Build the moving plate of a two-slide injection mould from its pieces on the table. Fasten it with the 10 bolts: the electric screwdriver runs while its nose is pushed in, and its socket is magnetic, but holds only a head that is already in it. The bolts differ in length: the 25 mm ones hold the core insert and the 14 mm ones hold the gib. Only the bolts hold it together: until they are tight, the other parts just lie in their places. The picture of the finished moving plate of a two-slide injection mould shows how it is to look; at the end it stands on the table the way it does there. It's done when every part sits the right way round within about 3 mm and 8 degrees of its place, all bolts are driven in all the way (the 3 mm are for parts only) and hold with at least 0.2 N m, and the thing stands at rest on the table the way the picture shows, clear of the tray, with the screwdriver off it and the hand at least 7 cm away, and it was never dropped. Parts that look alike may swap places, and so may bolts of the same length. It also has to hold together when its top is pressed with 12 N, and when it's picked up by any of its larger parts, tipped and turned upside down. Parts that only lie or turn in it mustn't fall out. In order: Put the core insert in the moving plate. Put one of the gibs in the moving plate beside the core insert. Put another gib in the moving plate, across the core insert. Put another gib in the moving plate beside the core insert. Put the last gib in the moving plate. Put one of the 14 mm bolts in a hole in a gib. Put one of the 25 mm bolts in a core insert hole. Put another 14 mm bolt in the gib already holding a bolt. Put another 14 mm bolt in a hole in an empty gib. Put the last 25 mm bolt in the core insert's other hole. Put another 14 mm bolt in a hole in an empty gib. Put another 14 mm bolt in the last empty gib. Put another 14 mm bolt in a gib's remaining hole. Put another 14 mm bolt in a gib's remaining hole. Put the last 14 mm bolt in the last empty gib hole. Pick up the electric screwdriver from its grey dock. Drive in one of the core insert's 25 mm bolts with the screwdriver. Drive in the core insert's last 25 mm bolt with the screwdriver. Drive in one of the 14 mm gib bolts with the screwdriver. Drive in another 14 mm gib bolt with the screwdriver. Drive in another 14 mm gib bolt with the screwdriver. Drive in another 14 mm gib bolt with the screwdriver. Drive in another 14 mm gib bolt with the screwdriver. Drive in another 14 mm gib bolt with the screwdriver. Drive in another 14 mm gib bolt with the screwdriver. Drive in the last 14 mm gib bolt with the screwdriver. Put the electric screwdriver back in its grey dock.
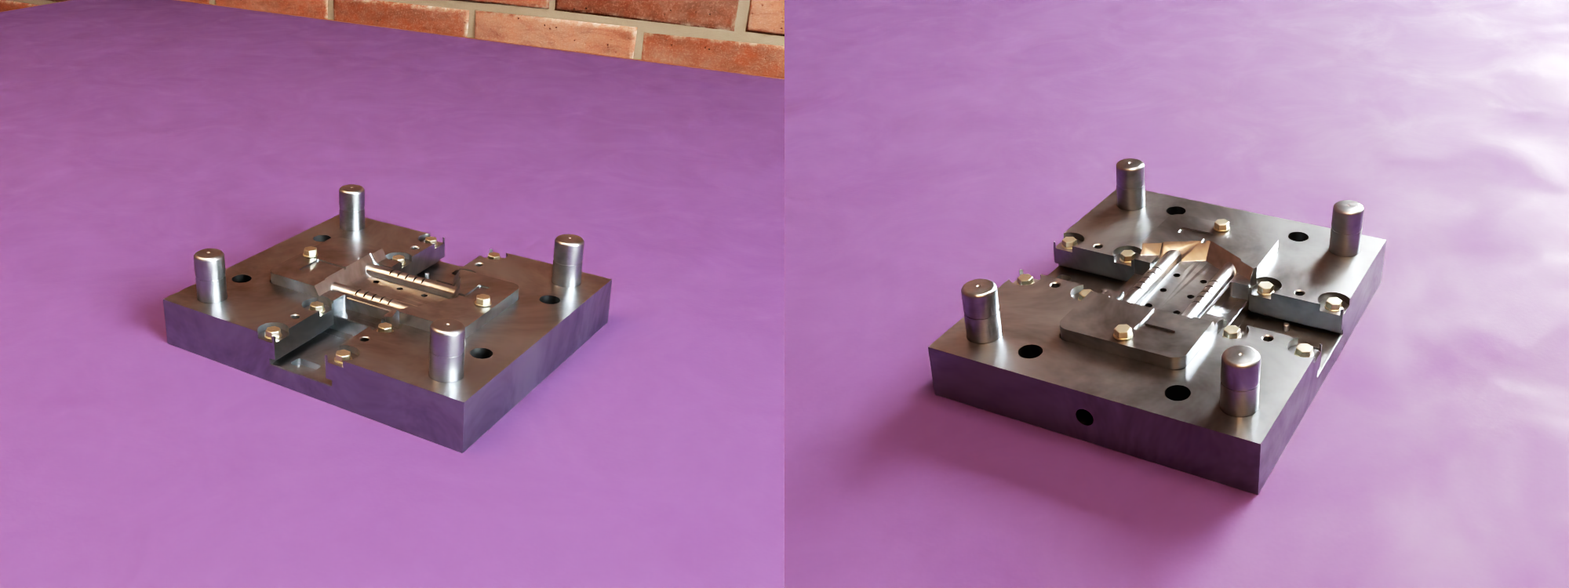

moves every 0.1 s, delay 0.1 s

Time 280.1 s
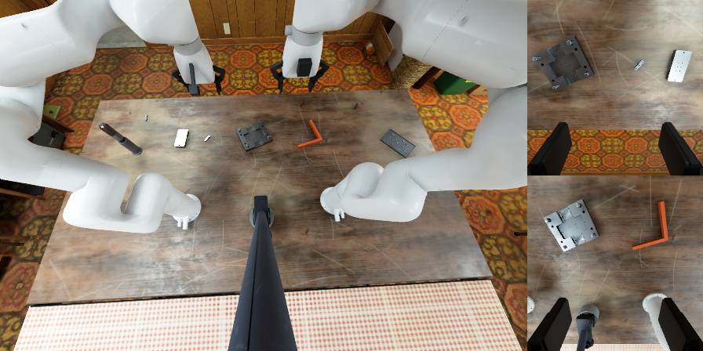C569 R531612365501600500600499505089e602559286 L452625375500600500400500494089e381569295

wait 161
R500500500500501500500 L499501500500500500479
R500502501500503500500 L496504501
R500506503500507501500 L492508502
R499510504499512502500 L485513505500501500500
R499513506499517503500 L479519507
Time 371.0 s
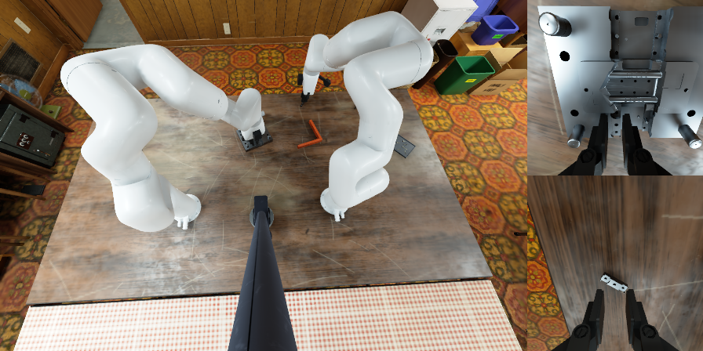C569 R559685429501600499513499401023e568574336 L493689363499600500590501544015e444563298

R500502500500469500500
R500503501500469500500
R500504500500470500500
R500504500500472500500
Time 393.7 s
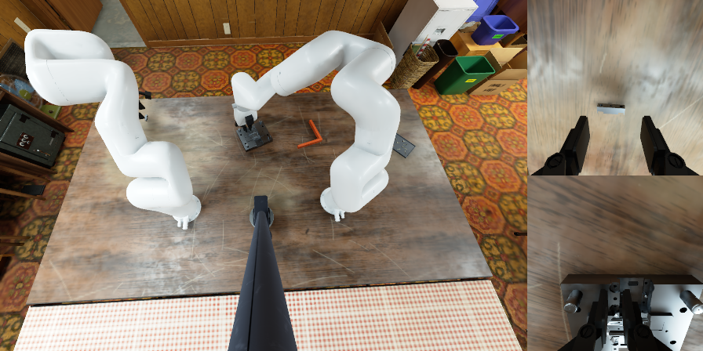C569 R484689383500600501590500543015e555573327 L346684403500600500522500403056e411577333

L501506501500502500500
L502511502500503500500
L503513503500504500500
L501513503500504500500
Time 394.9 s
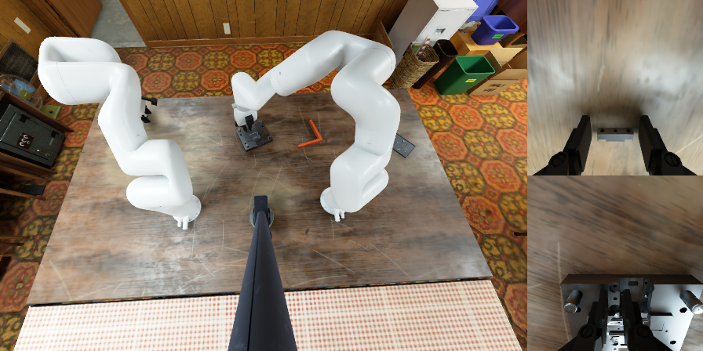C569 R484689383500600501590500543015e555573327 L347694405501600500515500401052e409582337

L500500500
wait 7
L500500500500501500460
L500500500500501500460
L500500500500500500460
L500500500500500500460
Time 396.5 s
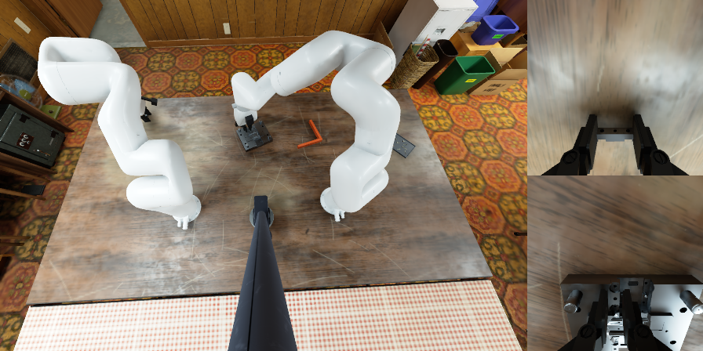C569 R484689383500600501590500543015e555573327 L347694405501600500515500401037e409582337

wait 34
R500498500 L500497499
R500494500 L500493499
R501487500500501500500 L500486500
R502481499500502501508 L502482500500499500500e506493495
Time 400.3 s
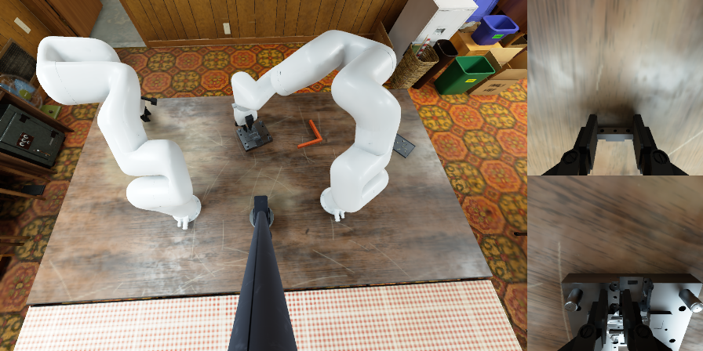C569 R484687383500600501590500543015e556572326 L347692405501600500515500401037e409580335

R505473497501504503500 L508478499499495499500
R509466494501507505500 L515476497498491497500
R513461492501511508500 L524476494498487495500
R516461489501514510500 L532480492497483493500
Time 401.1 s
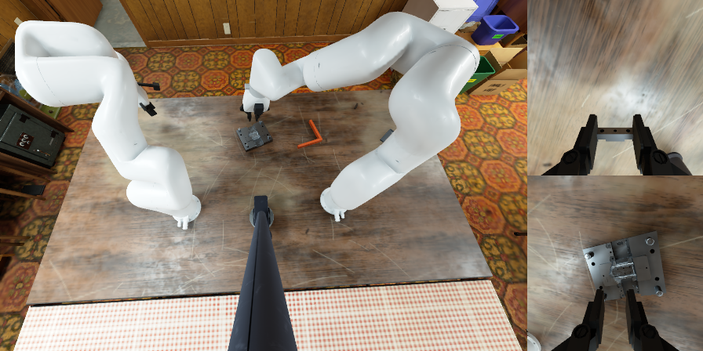C569 R496656376477597508597522511023e577557297 L370676400516599495555488417037e418570324

R521459486497518515500 L552488491490473491500e511491487
R518463488497516514500e529502461 L551489490489473491500
R514470490497514512500 L552489489488473492500
R509480493497511510500 L553489487487474492500
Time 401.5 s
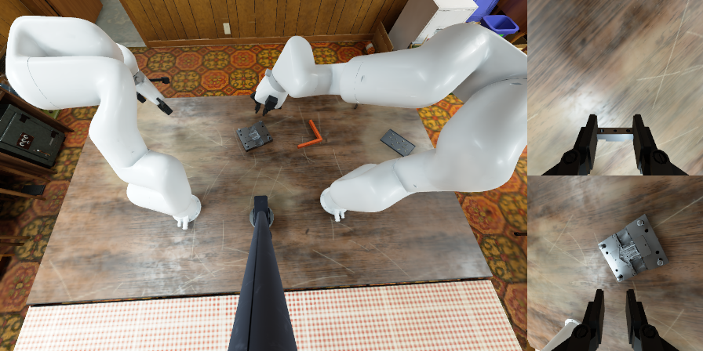C569 R504639370459590514589542485023e590558279 L392671396530595491580469449037e421566318

R505491496497507507500 L555488487486474492500
R500496499498504504500 L553487487486475493500
R498502500499502502500 L551488488485476493500
R497504501 L552488490483475493500
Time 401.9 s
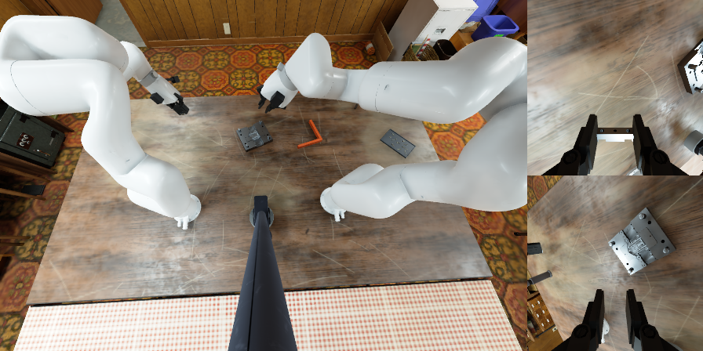C569 R506636368453587515583549475023e592558276 L415666390545588487588454489037e422562310

R498505501 L552489490481476494500
L551488489481477494500
L552487488481477494500
L550488487480478495500
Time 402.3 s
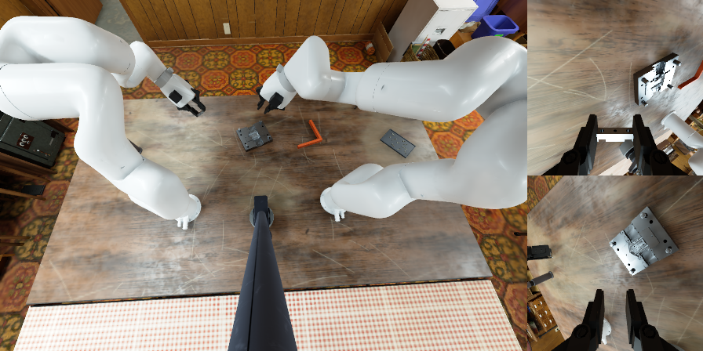C569 R505637369453587515583550475023e592558277 L437661385558580482580450533037e423560305

L550487488479479495500
L552487488479480495500
L553487487477480495500
L551488487477482495500
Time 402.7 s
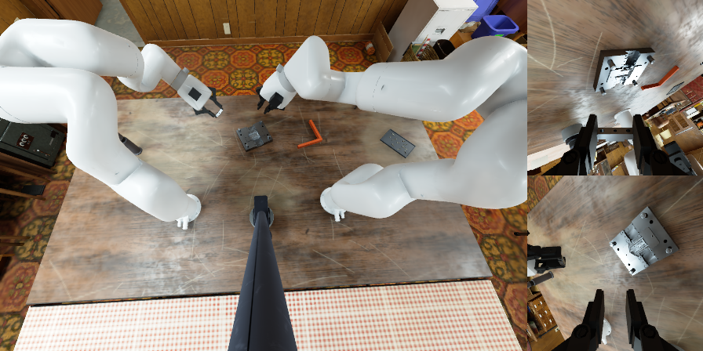C569 R505637369453587515583550475023e592558277 L460655380569569478560462570037e424559302

L549488488477483495500
L549487490478484496500
L544491491480487497500
L540497490483490497500
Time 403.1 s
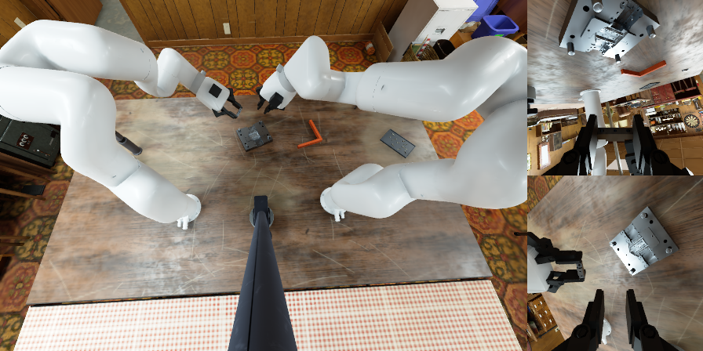C569 R505637369453587515583550475023e592558277 L481650376579557475538487591037e425559301

L531502492488493498500
L523503494493495499500
L514504497497497500500
L509503497
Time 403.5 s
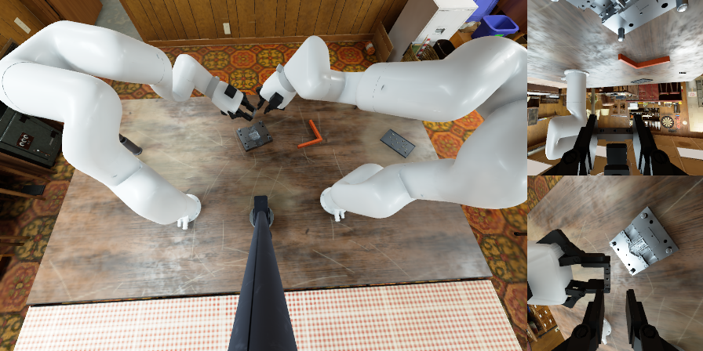C569 R505637369453587515583550475023e592558277 L493651372582551474529501596037e428559301

L503502499
hold
hold
hold
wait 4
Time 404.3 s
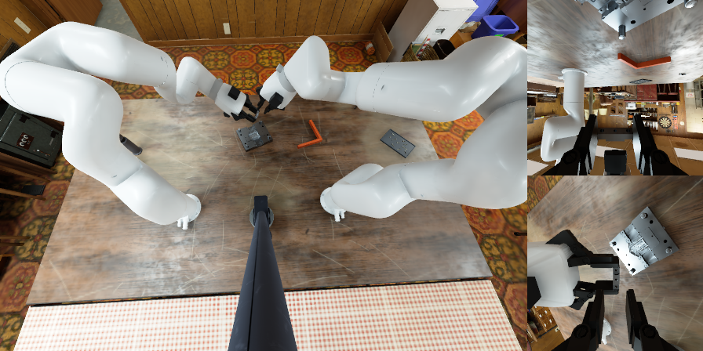C569 R505637369453587515583550475023e592558277 L495652372582551475529501596037e428559301

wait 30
R500501500
R499504501
R497508501
R494511501
R493512501
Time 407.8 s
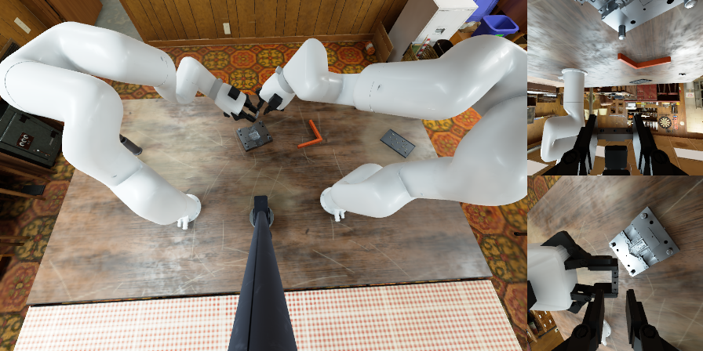C569 R504640369453587515583550475023e590558279 L495652372582551475529501596037e428559301

R492514501
R493513502500500501500
R494511501
R497507501
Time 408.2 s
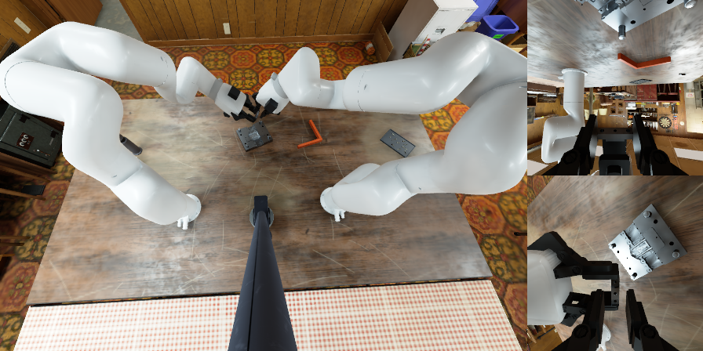C569 R501645370452587515583550474023e588557283 L495652372582551475529501596037e428559301

R497505500
R498504501
R499503501
hold
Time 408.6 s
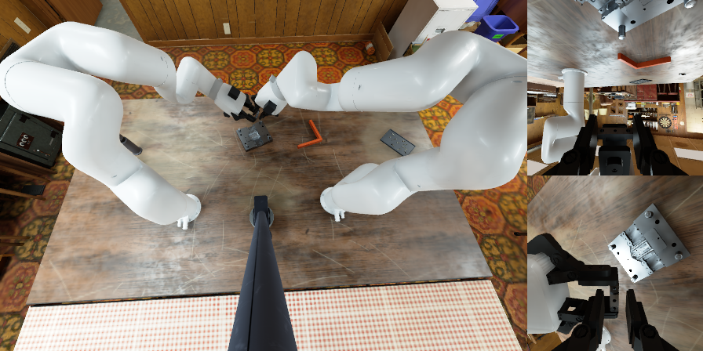C569 R500647370452587515583550475023e587557285 L495652372582551475529501596037e428559301

hold
R500500500500500500476
hold
hold
hold
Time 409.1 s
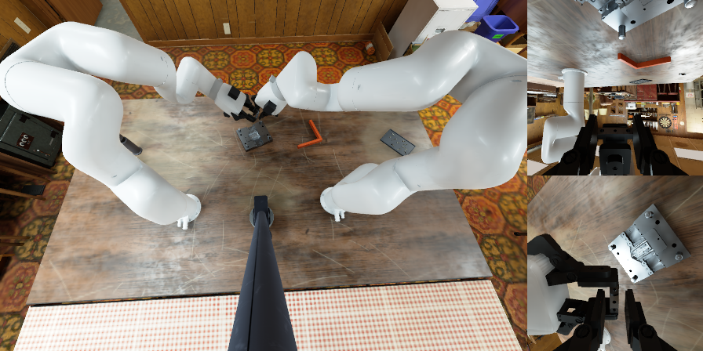C569 R500647370452587515583550475012e587557285 L495652372582551475529501596037e428559301

hold
hold
hold
hold
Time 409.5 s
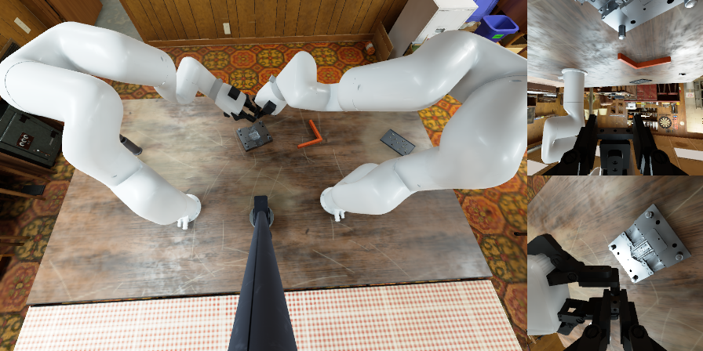C569 R500647370452586515583550475008e587557285 L495652372582551475529501596037e428559301

hold
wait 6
L500500500500500500515
L500500500500500500514
hold
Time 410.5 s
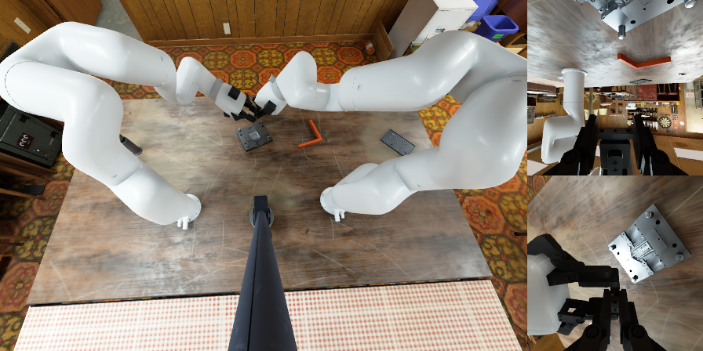C569 R500647370452587515583550475008e587557285 L495652372582551475529501596043e428559301

hold
hold
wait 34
R500499500 L499499501
R501497500 L496498501
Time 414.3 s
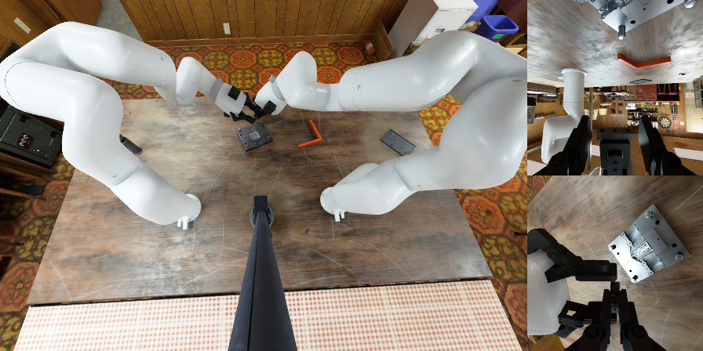C569 R500647370452587515583550475008e587557285 L495652372582551475529501596051e428559301

R503495500 L492496503
R505494499500499499500 L487494504
R506497498501497496500 L482492505
R505501497502493493500 L475491505
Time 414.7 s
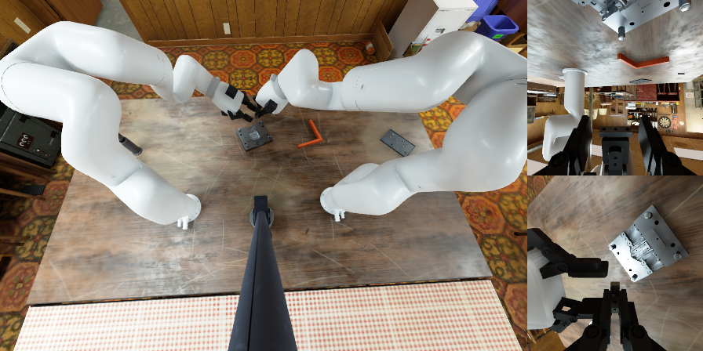C569 R501645370453587514584549476008e588557283 L490650373582551475529501596051e426559301

R503510496502489490500 L467493504
R502520496503484486500 L460497504
R501529497503481483500 L458502501
R500535497503477481500 L455505500
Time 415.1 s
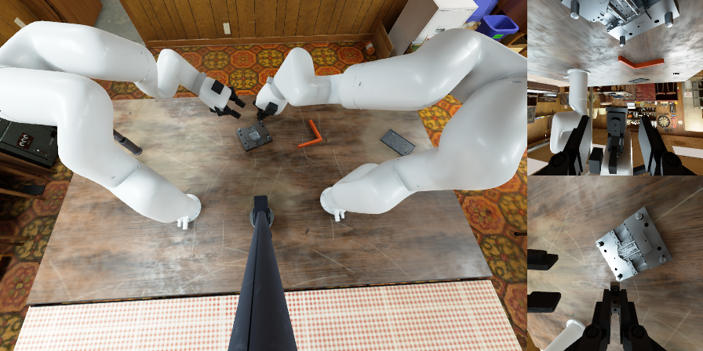C569 R503651368466593510594535495008e583556288 L476647374582551475529501596051e423559300

R500539497501477482500 L454506500e500503509
R499541497500477483500 L453507500
R499537498499480485500 L458506501
R499533498498483488500 L464507501
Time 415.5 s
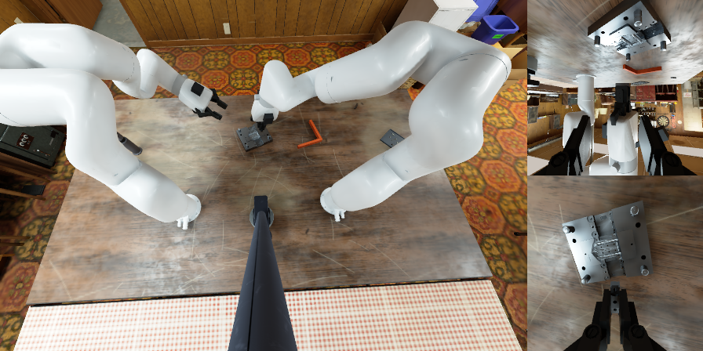C569 R503666367486599504596512524008e576557299 L459649375582551475528501596051e422559302

R499527499499488492500 L474504500
R499523499499493495500 L481503500
R499516499500497497500 L489501501
R500510500500499499500 L496501501
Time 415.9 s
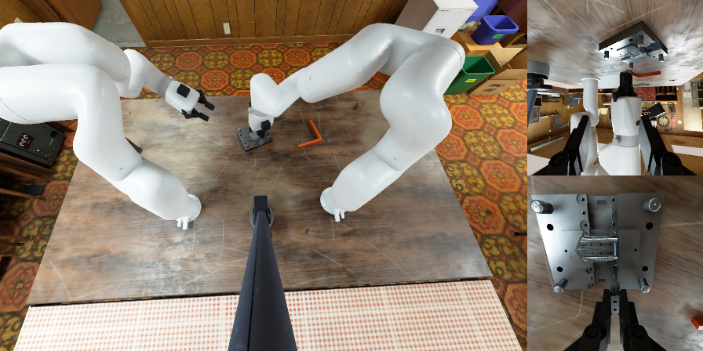C569 R502679367500600501591500542008e568561310 L446652375582551475529501596051e422561307

R500506500 L499500500
R500504500
hold
R500500500
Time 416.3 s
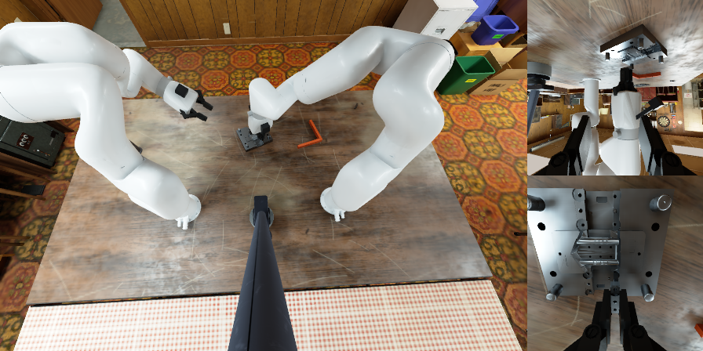C569 R502682367500600501590499543008e567561311 L445652375582551475529501596051e422561307

hold
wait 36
R500502500
R500505499
R499508498
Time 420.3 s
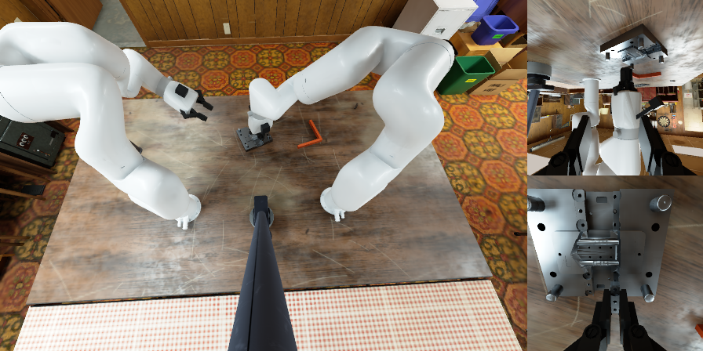C569 R502682367500600501590499543008e567561311 L445652375582551474529501596051e422561307

R498510497501500501500
R499511497
R501509499
R501506501
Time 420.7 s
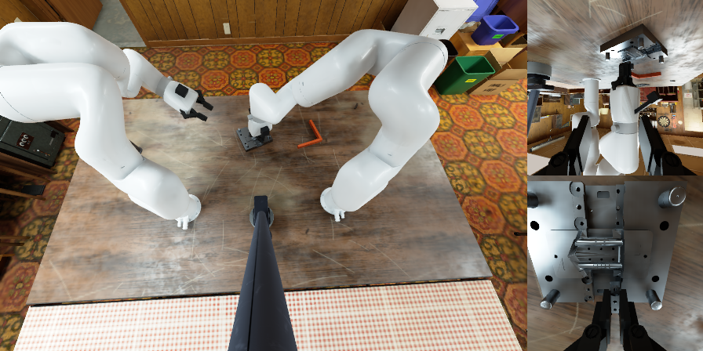C569 R502686366500600501590500543008e566562313 L445652375582551475529501596051e422561307

R500504502
R500503503
R500501504
R501500503
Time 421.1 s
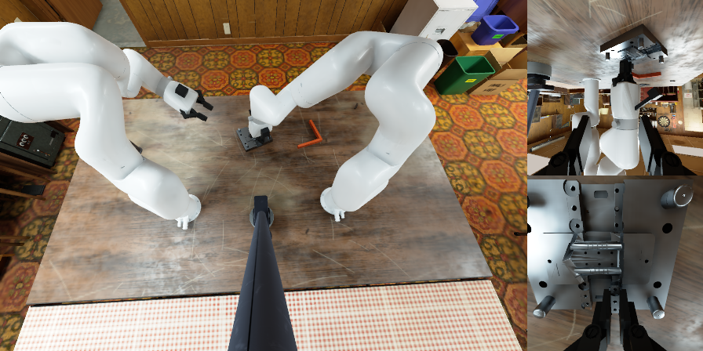C569 R502688367500600501590500543008e565563314 L445652375582551475529501596051e422561307

R501500503
R502500503
R502501502
hold
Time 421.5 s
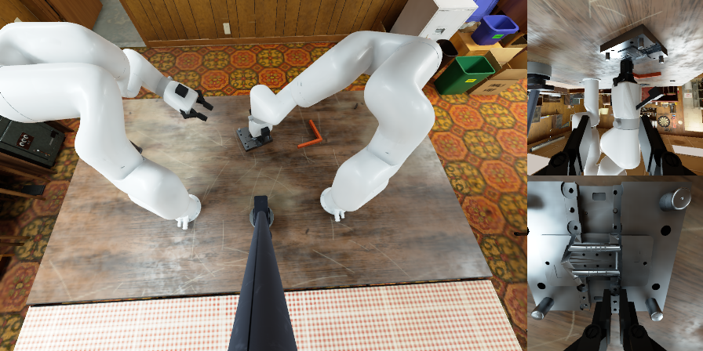C569 R502688367499600501590500543008e565563314 L445652375582551475529501596051e422561307

R503502501
R503502500
hold
R504502499
R504502498
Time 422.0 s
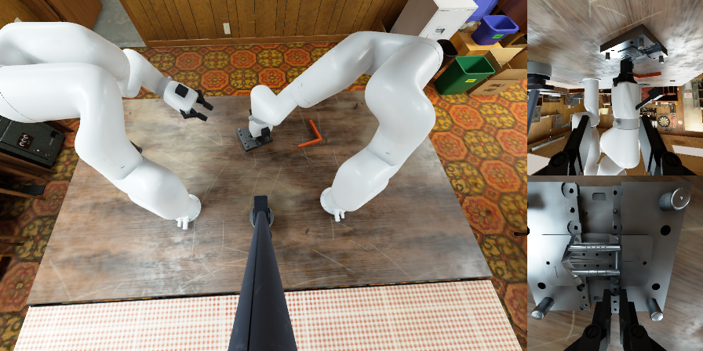C569 R502688367499600501590500543008e565563314 L445652375582551474529501596051e422561307

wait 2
R504502499
R504502500
R503502501
R503502502
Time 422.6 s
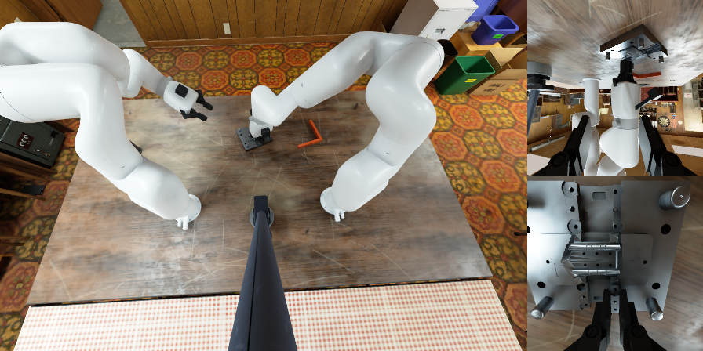C569 R502688366499600502590501543008e565563314 L445652375582551475529501596051e422561307

R502502502
R502502501500500499500
hold
R501502500
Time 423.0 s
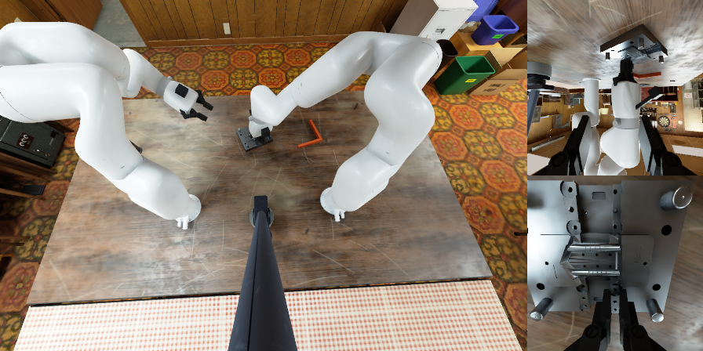C569 R502688367499600501590500543008e565563314 L445652375582551474529501596051e422561307

hold
hold
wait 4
R501501500500500500514
R501501500500500500507
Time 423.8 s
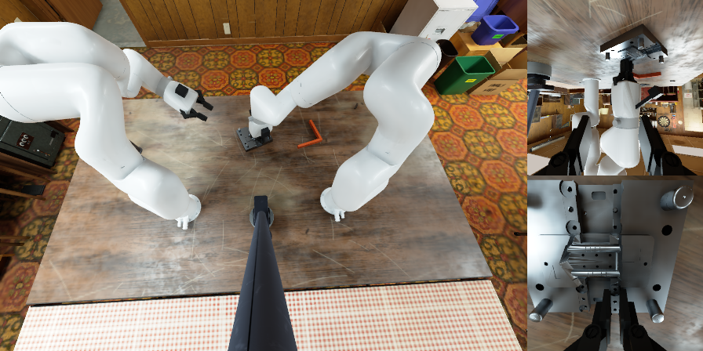C569 R502689367500600501590500543008e565563314 L445652375582551475529501596051e422561307

hold
hold
hold
hold
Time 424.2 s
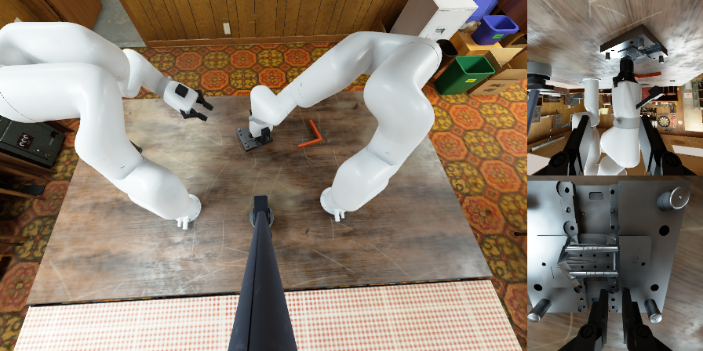C569 R502689367500600501590500543016e565563314 L445652375582551475529501596051e422561307

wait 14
R500500499
R500497499
R501493500
R503486502500502500500
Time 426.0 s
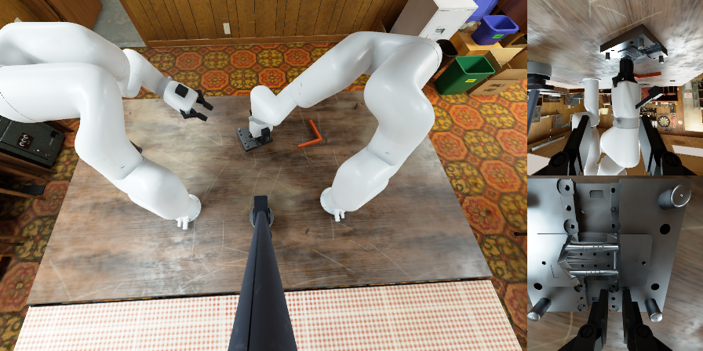C569 R502688366500600501590500543015e566562313 L445652375582551474529501596051e422561307

R509484504500506500540
R517483508500510500500
R528487512499514500500
R537490516500520500500
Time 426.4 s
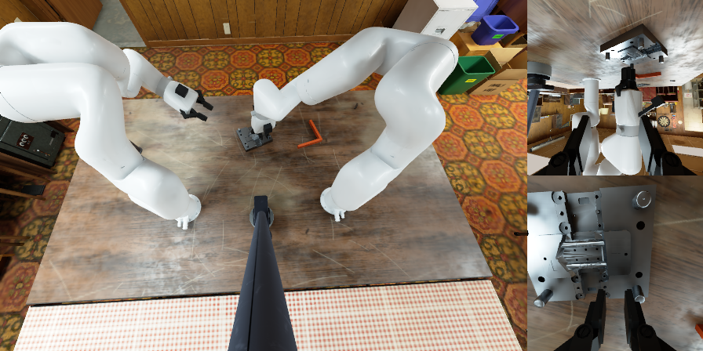C569 R508681369500600501594500533029e570560309 L445652375582551475529501596051e422561307

R544495518500524500500
R548498519499526500500
R549499521499527500500
R550500521500527500500
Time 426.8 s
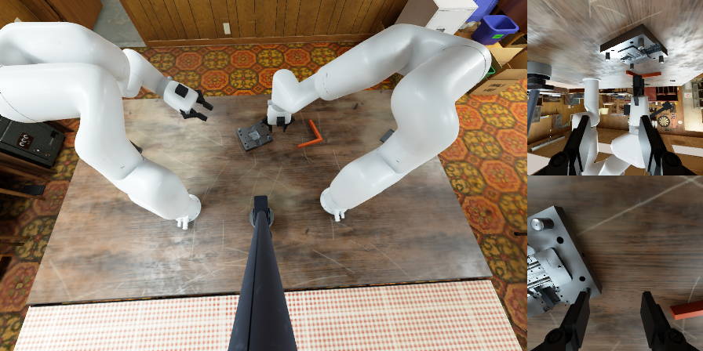C569 R527679377500600501600500497055e576558306 L445652375582551475529501596051e422561307

R550499523500527500500
R551499523500528500500
R550500522500527500500
R549499521500526500500
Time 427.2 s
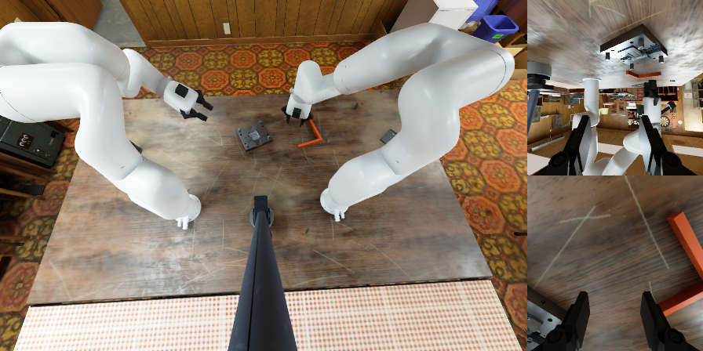C569 R548679386500600500590500457055e579558306 L445652375582551475529501596051e422561307

R551498523500528500500
R548498522500527500500
R549497523500527499500
R550497523500527499500
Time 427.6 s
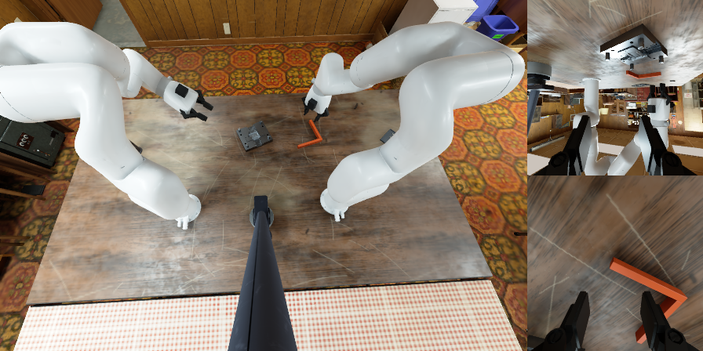C569 R567678395500600500570500428055e581559309 L445652375582551475529501596051e422561307

R551498522500527500500
R553499522500528500500
R550500521500527500500
R548499521500527500500
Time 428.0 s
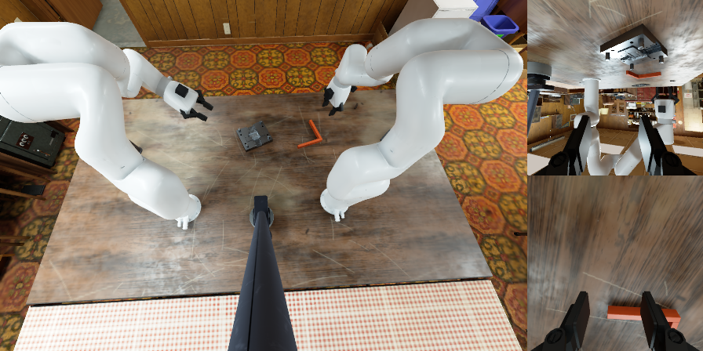C569 R591677406500600500530500405055e584561318 L445652375582551475529501596051e422561307

R550498522500528500500
R549498522500527500500
R549501521500527500500
R549502522500526500500
